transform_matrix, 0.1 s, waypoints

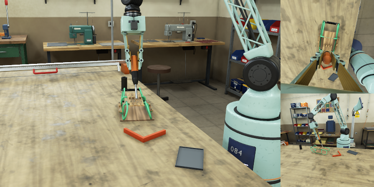R 258 -557 247, 16 24 -96, -83 56 1, 33. Base. Camera 1208 528 547, -64 -70 -30, -74 67 1
matrix: -0.538 -0.829 0.156 0.258 -0.792 0.560 0.244 -0.557 -0.290 0.007 -0.957 0.247; gripper: 0.033
base: 0.000 0.000 0.000

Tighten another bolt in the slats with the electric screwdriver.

matrix: -0.542 -0.829 0.140 0.267 -0.801 0.559 0.214 -0.564 -0.256 0.004 -0.967 0.252; gripper: 0.000
